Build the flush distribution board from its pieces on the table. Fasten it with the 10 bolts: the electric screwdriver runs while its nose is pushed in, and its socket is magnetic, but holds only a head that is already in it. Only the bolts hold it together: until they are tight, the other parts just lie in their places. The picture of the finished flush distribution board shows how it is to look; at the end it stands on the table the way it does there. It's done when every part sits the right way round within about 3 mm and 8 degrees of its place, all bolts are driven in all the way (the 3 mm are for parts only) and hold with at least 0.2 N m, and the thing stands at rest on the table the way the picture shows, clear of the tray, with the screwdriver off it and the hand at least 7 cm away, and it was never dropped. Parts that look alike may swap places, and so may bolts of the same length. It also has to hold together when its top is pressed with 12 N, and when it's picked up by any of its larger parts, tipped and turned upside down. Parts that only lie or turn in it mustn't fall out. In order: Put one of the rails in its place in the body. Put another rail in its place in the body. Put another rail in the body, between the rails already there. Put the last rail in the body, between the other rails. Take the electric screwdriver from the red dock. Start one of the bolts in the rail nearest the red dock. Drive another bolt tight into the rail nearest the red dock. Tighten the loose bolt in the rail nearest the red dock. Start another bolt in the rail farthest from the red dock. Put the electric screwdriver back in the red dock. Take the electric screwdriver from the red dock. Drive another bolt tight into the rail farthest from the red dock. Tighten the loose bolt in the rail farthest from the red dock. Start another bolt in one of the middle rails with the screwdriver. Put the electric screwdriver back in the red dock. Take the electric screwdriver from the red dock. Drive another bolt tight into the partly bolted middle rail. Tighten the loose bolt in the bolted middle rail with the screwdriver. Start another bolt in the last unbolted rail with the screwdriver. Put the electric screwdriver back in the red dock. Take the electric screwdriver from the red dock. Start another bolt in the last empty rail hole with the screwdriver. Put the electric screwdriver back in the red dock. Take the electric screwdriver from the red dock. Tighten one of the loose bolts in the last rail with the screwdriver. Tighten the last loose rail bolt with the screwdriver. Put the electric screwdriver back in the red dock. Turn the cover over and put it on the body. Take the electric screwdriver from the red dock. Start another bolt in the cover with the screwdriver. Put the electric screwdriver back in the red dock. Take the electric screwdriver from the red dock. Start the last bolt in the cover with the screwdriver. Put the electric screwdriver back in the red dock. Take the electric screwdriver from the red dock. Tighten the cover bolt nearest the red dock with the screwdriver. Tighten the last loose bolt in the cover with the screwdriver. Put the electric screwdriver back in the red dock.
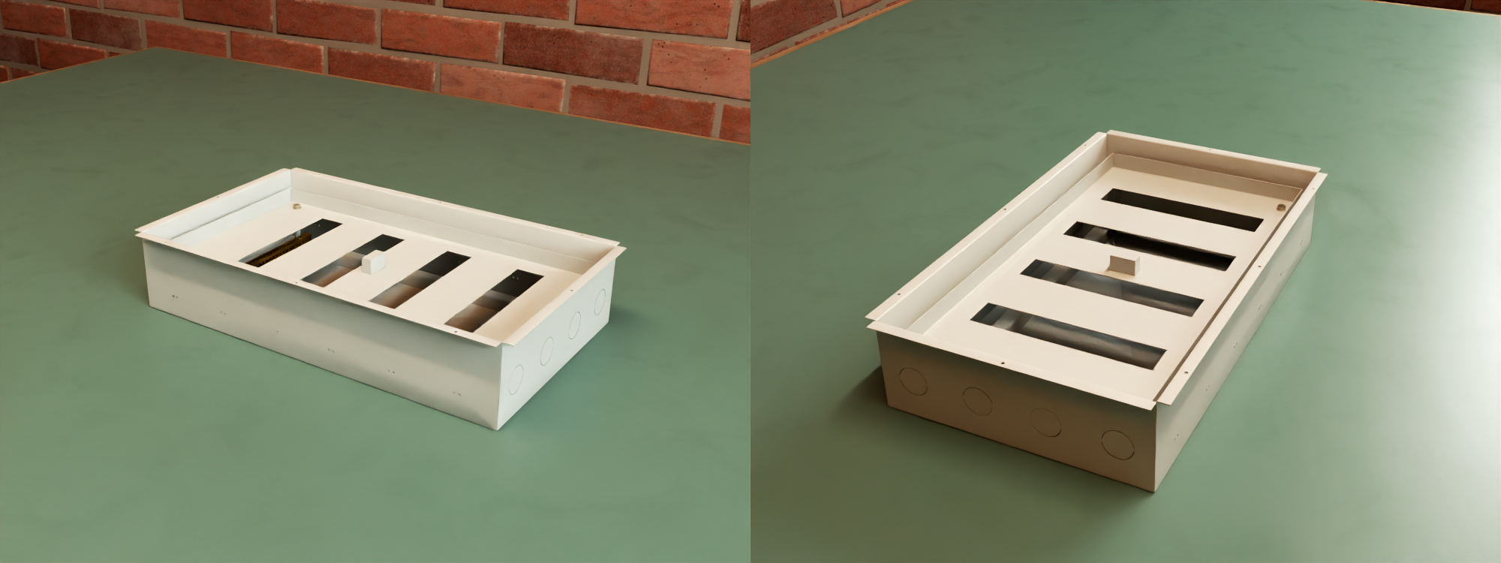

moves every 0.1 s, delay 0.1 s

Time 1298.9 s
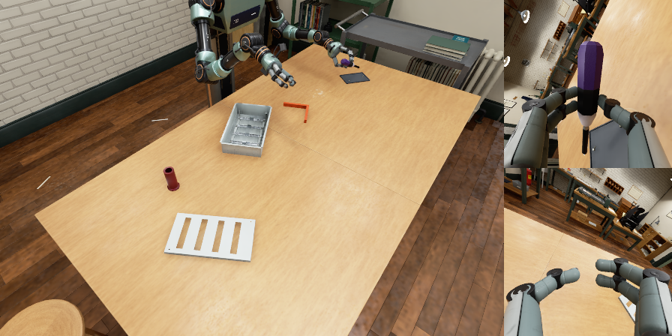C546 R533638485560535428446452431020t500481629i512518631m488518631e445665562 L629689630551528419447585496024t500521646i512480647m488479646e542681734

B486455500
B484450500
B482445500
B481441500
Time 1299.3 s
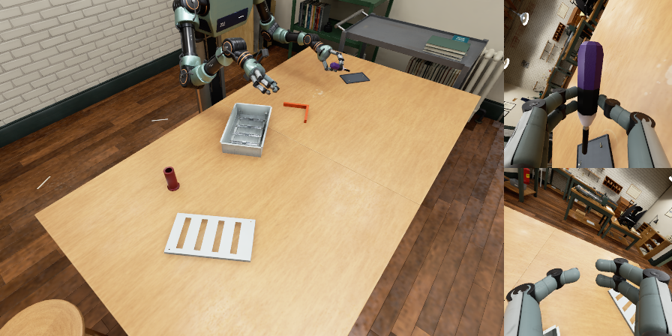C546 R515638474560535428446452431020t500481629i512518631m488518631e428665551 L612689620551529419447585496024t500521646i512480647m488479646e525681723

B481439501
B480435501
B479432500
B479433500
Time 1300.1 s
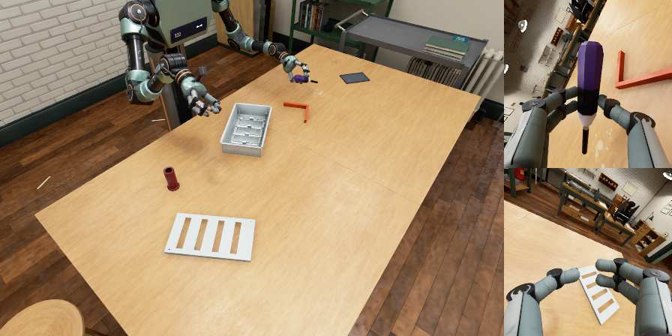C546 R464638443560535428446452431020t500481629i512518631m488518631e377665520 L560688588552529419447585496024t500521646i512480647m488479646e474681691

B481439500
B482441500
B483446501
B485452500
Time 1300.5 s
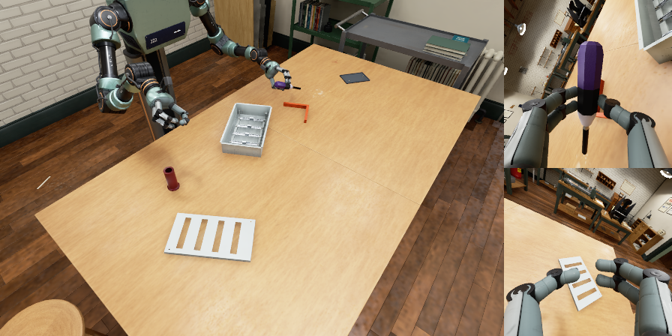C546 R440638427560535428446452431020t500481629i512518631m488518631e353665504 L536688573552529419447585496024t500521646i512480647m488479646e449681676

B486457500
B488463500
B490468500
B493475500
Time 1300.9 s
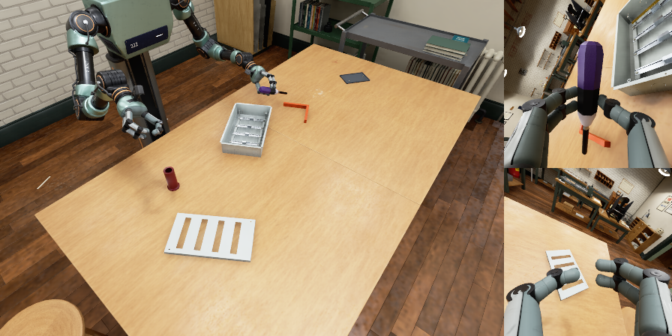C546 R423638417560535429446452431020t500481629i512518631m488518631e335665494 L518688562552529419447585496024t500521646i512480647m488479646e432681665

B494482500
B496488500
hold
hold
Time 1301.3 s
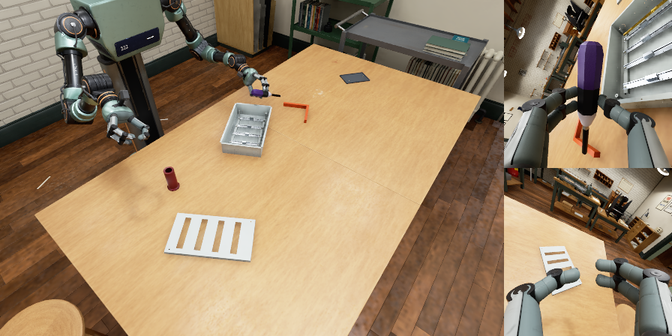C546 R415638412560535429446452431020t500481629i512518631m488518631e328665489 L511688557552529419447585496024t500521646i512480647m488479646e424681661

hold
hold
hold
hold
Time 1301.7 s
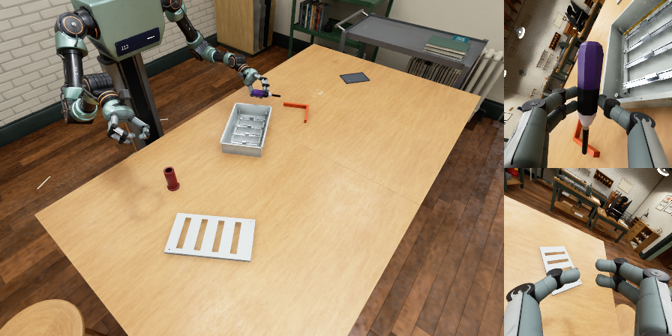C546 R415638412560535428446452431020t500481629i512518631m488518631e328665489 L511689558552529419447585496024t500521646i512480647m488479646e424681661

hold
hold
hold
hold
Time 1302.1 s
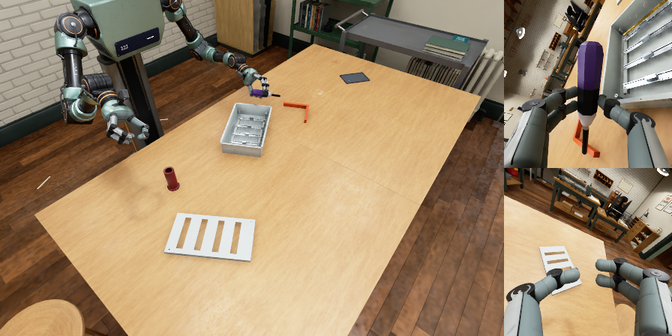C546 R415638412560535428446452431020t500481629i512518631m488518631e328665489 L511688558552529419447585496024t500521646i512480647m488479646e424681661

hold
hold
hold
hold
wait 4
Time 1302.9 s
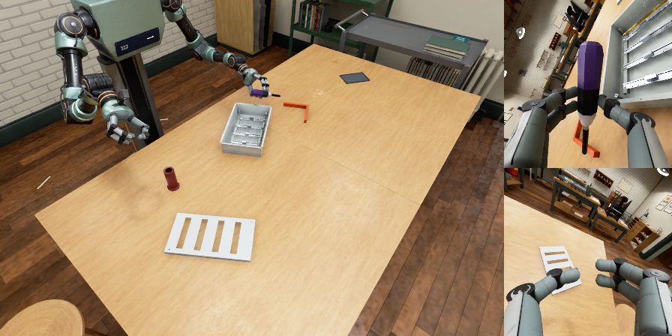C546 R415638412560535428446452431020t500481629i512518631m488518631e328665489 L511688558552529419447585496024t500521646i512480647m488479646e424681661

hold
hold
hold
hold
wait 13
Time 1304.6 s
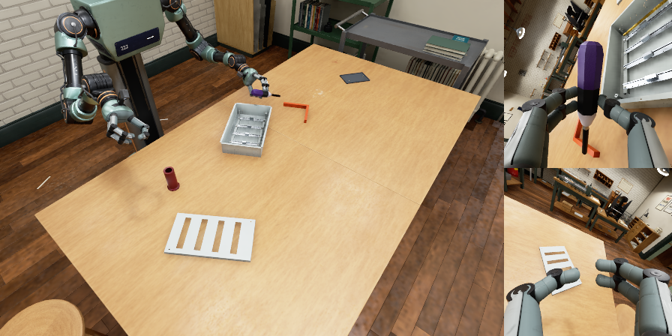C546 R415638412560535428446452431020t500481629i512518631m488518631e328665489 L511688558552529419447585496024t500521646i512480647m488479646e424681661

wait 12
Lm500518493
hold
hold
hold
hold
hold
hold
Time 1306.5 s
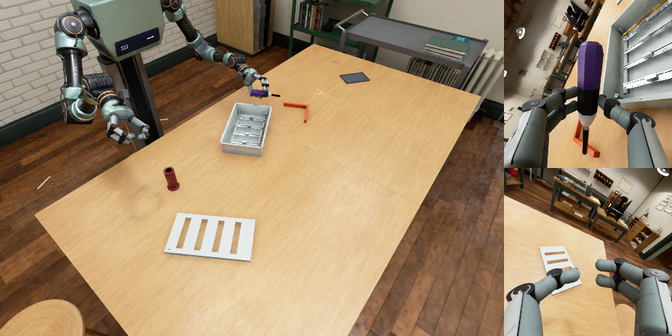C546 R415638412560535428446452431020t500481629i512518631m488518631e328665489 L511688558552529419447585496024t500521646i512480647m488479646e424681661

hold
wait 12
L498498499
L497496496499502500500
L496492491497504501500
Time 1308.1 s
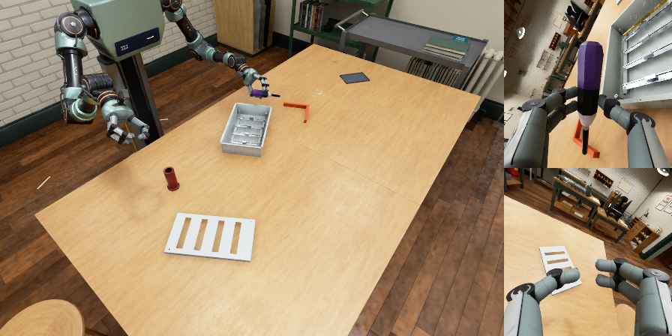C546 R415638412560535428446452431020t500481629i512518631m488518631e328665489 L510688557551528419447585496024t500521646i512480647m488479646e424681660

L494487484494505504500
L492481478491506508500
L490475474487506512500
L489474473485506516500
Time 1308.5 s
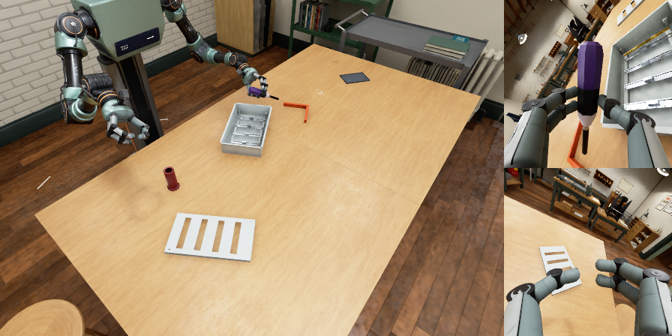C546 R415638412560535428446452431020t500481629i512518631m488518631e328665489 L508682549542523412439579491024t500521646i512480647m488479646e426682655

L488475474486505518500
L486477476487505519500
L483480477488506520500
L481484477490508520500
